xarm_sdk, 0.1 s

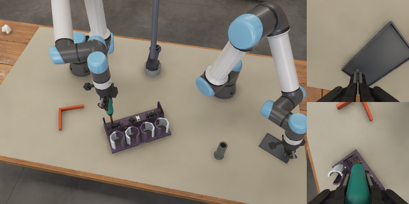R 426 -125 965, -1 2 -100, -100 9 1, 36. L 423 734 799, -5 21 -98, -96 -26 0, 2. Camera 1122 219 2011, -58 -11 -81, -19 98 0
right.set_servo_cartesian([425.7, -124.9, 965.1, 179.5, 1.1, -94.9])
right.set_gripper_position(356)
left.set_servo_cartesian([423.2, 733.8, 799.4, -179.7, 12.3, -74.7])
left.set_gripper_position(22)

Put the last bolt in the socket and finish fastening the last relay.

right.set_servo_cartesian([425.7, -124.9, 962.1, 179.6, 0.9, -94.9])
right.set_gripper_position(262)
left.set_servo_cartesian([420.9, 715.9, 827.6, -181.0, 8.4, -75.5])
left.set_gripper_position(0)
